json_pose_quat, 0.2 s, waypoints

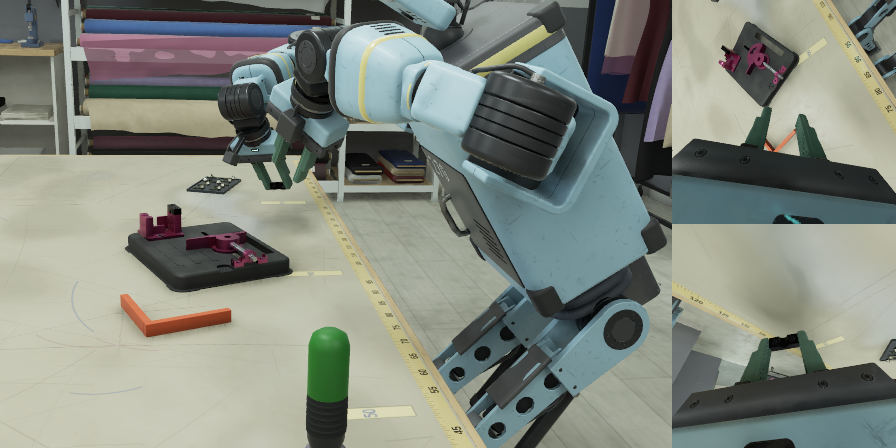R 384 -316 94, -39 -32 -86, 82 -55 -16, 38. L 416 175 238, 17 -55 -82, -64 57 -51, 35. Base. Camera 554 1347 488, -17 -95 -28, -99 17 4
{"right": {"position": [0.384, -0.316, 0.094], "rotation": [0.047, 0.842, 0.471, -0.259], "gripper": 0.038}, "left": {"position": [0.416, 0.175, 0.238], "rotation": [0.023, 0.353, -0.886, 0.299], "gripper": 0.035}, "base": [0.000, 0.000, 0.000]}

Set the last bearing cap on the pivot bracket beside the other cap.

{"right": {"position": [0.390, -0.274, 0.111], "rotation": [0.010, 0.872, 0.393, -0.293], "gripper": 0.029}, "left": {"position": [0.418, 0.133, 0.244], "rotation": [0.038, 0.363, -0.852, 0.376], "gripper": 0.030}}
